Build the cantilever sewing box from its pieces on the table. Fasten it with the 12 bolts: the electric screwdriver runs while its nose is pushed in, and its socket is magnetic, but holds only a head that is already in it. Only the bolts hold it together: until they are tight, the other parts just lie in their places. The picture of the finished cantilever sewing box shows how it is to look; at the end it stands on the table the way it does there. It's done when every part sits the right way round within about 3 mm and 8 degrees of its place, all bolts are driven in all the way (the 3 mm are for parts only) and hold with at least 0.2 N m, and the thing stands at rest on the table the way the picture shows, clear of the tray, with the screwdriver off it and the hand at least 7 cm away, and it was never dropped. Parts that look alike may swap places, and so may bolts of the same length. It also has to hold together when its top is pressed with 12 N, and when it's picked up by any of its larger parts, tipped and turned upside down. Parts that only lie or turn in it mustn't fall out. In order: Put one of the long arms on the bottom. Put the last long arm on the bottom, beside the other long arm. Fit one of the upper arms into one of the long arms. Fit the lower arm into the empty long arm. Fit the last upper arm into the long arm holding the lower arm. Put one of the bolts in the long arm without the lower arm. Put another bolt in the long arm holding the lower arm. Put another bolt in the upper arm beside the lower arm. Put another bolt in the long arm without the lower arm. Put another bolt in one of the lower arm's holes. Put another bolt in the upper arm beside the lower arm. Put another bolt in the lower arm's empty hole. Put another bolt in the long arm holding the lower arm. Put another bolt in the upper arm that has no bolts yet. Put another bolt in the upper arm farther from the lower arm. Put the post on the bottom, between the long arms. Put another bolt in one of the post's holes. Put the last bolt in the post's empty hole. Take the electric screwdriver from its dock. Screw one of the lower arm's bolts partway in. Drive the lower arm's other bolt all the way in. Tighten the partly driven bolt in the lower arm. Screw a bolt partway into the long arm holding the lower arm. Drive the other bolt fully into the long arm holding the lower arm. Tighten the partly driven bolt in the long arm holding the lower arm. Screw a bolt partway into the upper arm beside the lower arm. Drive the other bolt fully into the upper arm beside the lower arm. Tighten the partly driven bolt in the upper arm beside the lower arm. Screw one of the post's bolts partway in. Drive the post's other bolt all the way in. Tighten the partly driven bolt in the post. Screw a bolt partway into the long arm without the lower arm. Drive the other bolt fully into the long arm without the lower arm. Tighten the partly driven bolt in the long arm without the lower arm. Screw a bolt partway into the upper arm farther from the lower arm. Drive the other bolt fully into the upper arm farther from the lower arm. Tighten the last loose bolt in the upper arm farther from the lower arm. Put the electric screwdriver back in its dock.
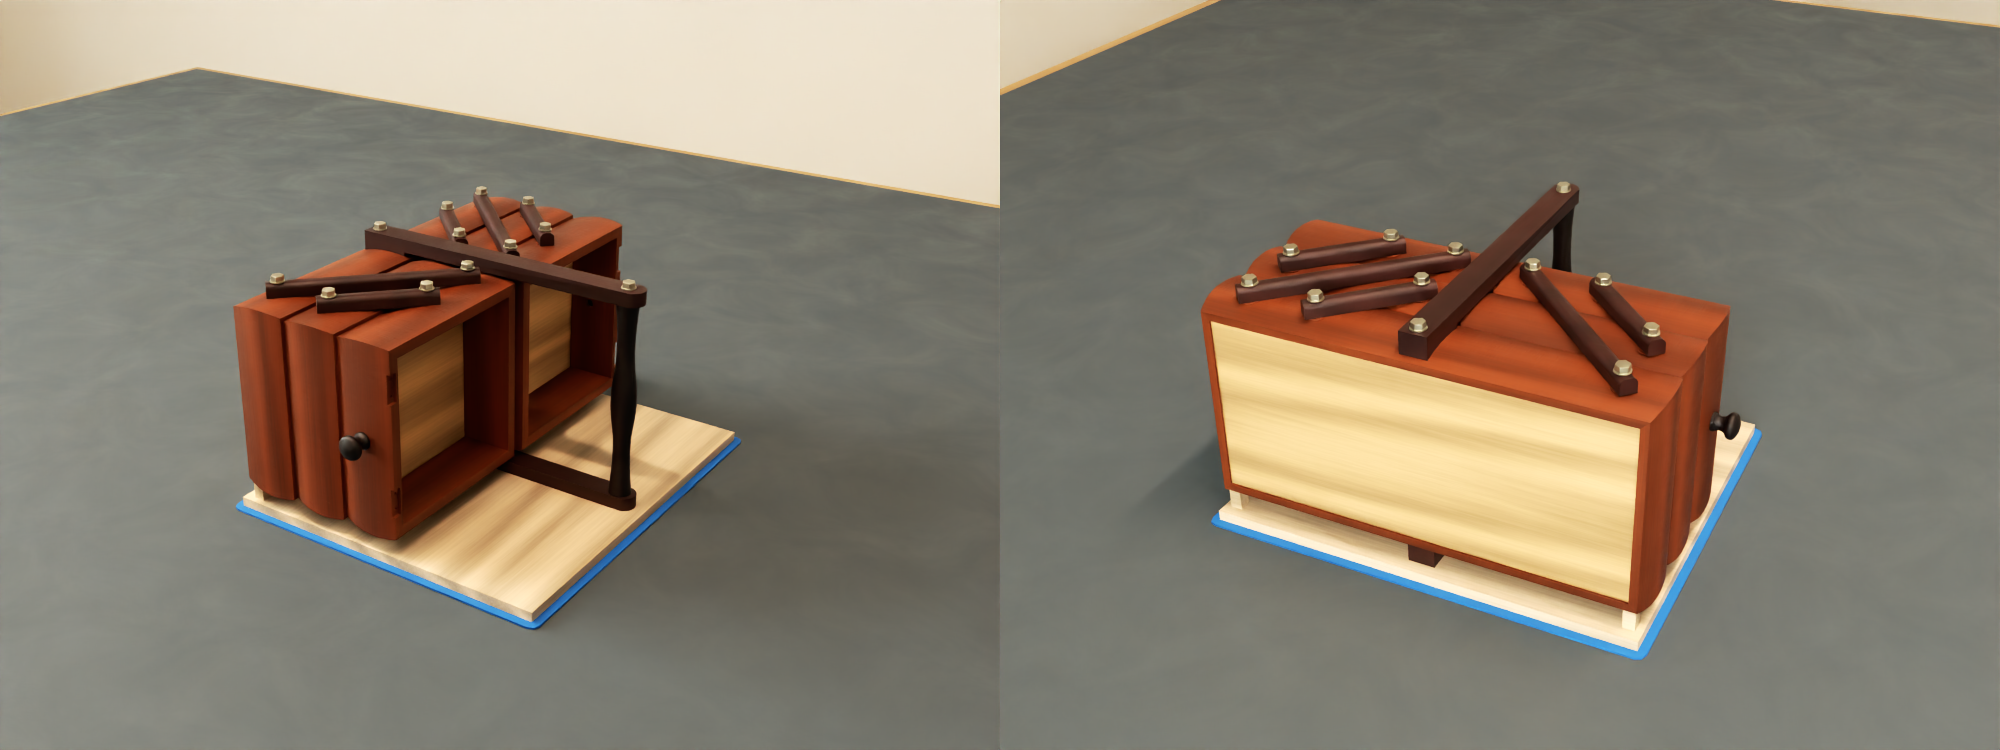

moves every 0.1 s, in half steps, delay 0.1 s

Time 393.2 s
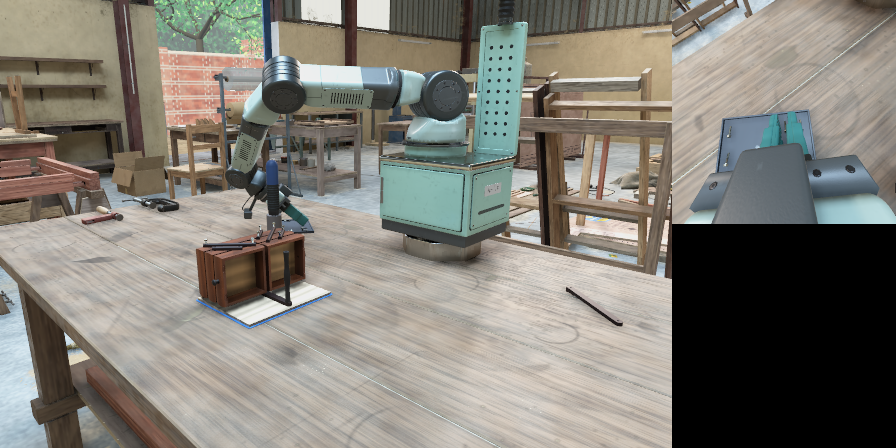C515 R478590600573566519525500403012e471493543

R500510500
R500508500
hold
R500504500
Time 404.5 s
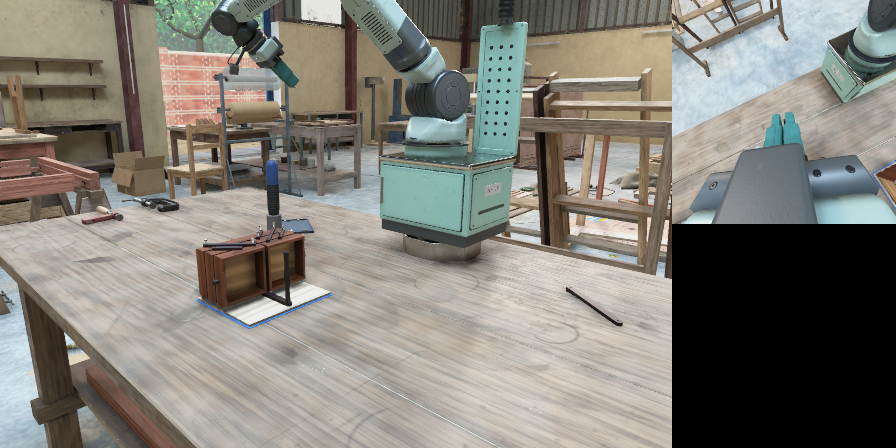C515 R473492596563570535549500413006e504433533

R466512461489440513500
R462514452485430514500e574458484
R460514446482424512500
R459514440478418510500
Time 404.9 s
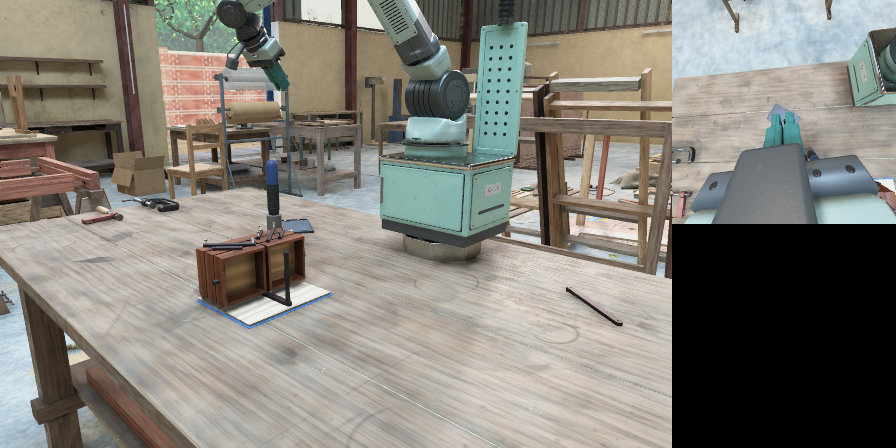C515 R466495588537578551581500441006e517425528

R459512434475414506500
R462512427472408505500
R467510424473408500500
R474508428474416496500
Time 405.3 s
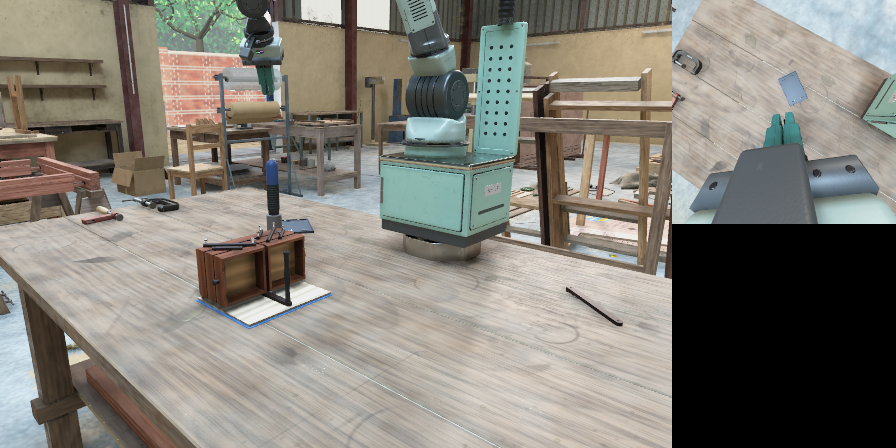C515 R457498574500588547600499501006e533416535

R480506435478424493500
R486506442481430490500
R491506445483434490500
R491504447485436487500e499498521
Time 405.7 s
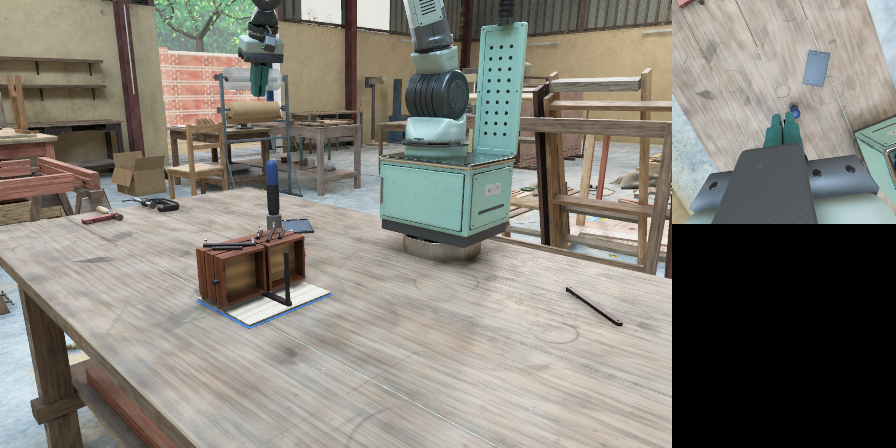C515 R453499560482595527584500555006e539412542

R493502446487438487500
R495502446488436484500
R499502443491434481500
R500502438493428479500
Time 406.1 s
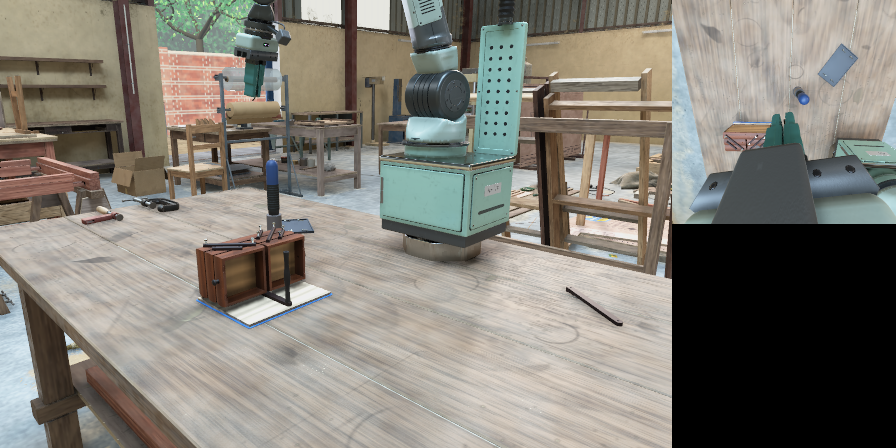C515 R451499548483598510550500586006e538412545

R503502436495426479500
R506500431496420476500
R509498426500412473500
R512498421506404472500
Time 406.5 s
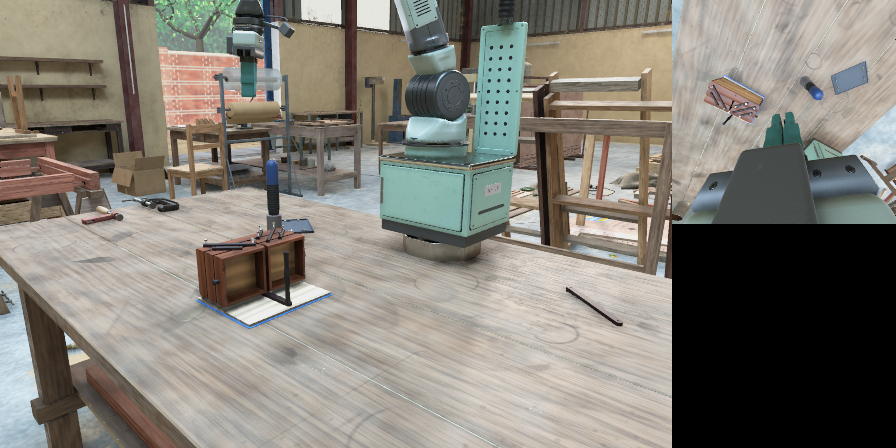C515 R452500534496600500498500600006e531415542

R517498416512400472500
R520494411519398475500
R523492408523396478500
R525490408524398482500
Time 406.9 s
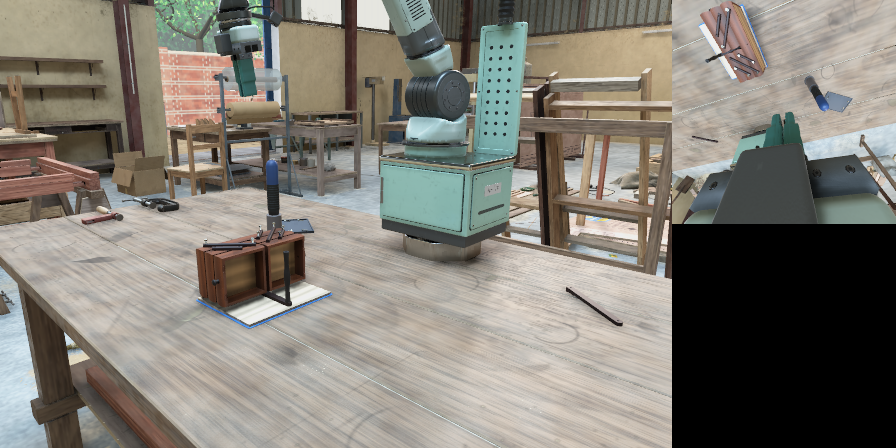C515 R455499516513598512432500573006e523420534

R527488409526402488500
R528486411525408494500
R528484419522418499500
R526486430519430502500
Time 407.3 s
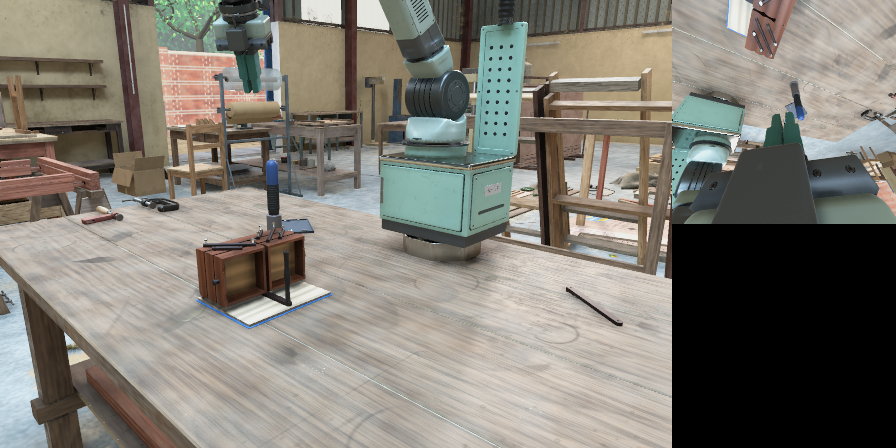C515 R461496497504593537400500509006e523424523

R527486434515436503500
R525488442511444503500
R523490451509452504500e534494486
R519490460507462504500
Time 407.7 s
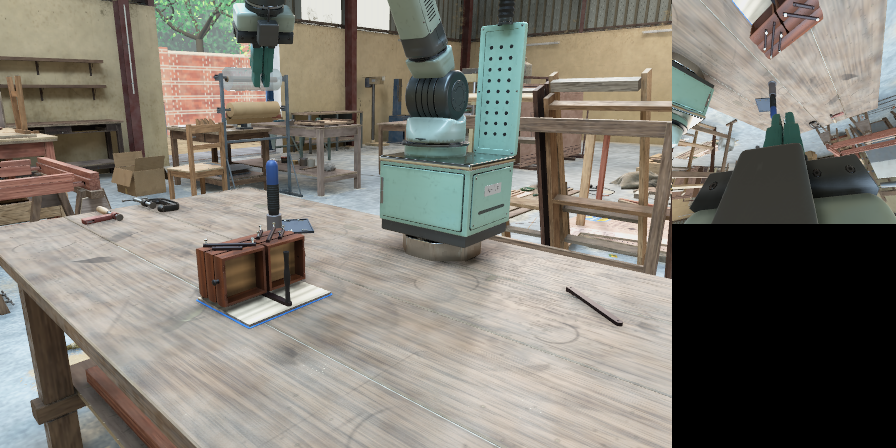C515 R467493483482588545407500462006e529424518

R517492467505470505500
R509494479503480503500
R505498488502490501500
hold
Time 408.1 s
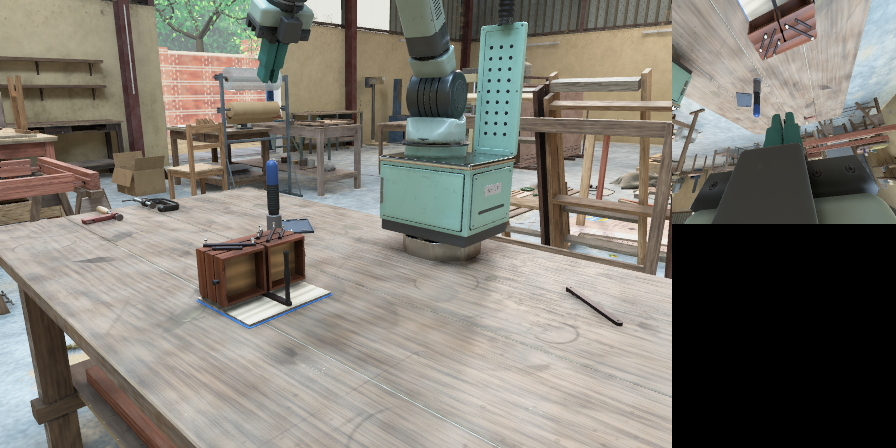C515 R470492477469585543418499442006e534422516

hold
hold
hold
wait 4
R500510500
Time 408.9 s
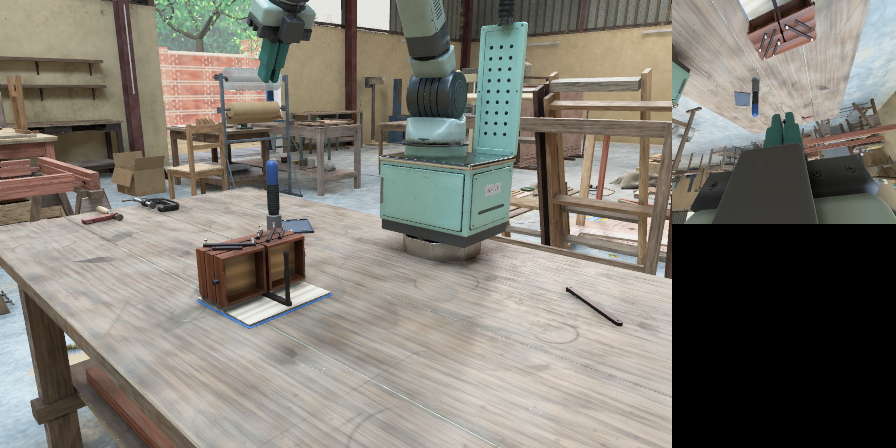C515 R471492476469585543419500441006e534422516

R500524500
R499548502
R499570502
R500590500
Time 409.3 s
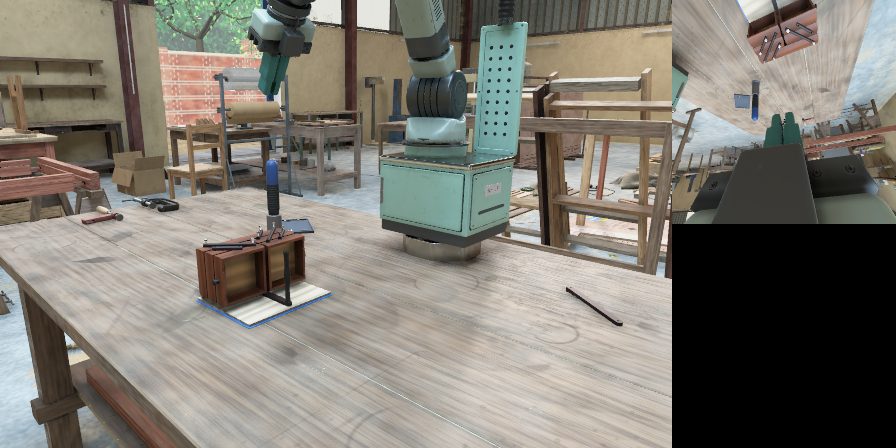C515 R470499476469585543419500441006e533423515

R501604498
R500608500
R500612502
R500608500
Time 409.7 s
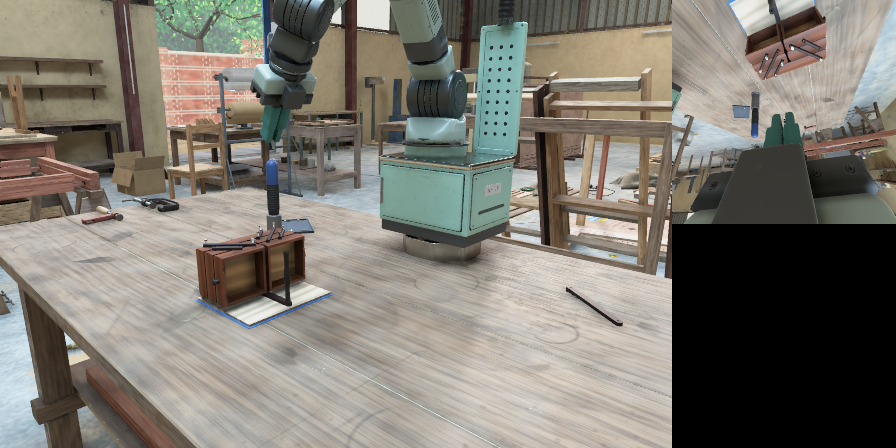C515 R470521476469585543419500442006e530428509

R500598498
R502590500
R502582500
R500572500
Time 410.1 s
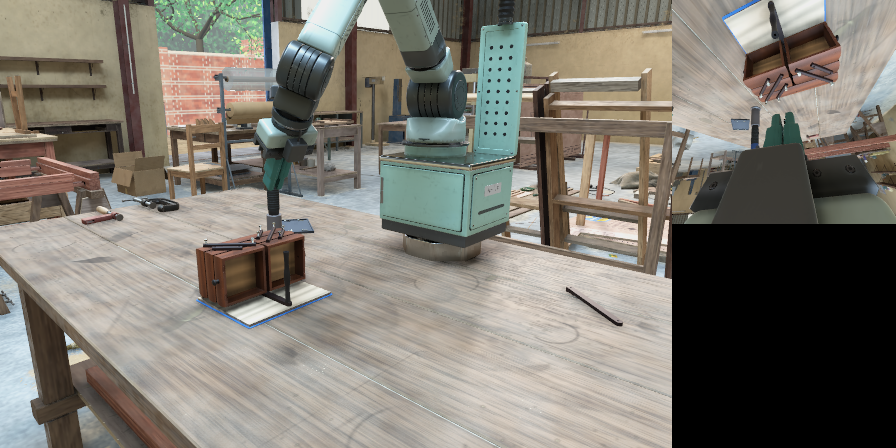C515 R471541476469585543419500442006e525436501

R500566500
R500560500
R500550500
R500540498
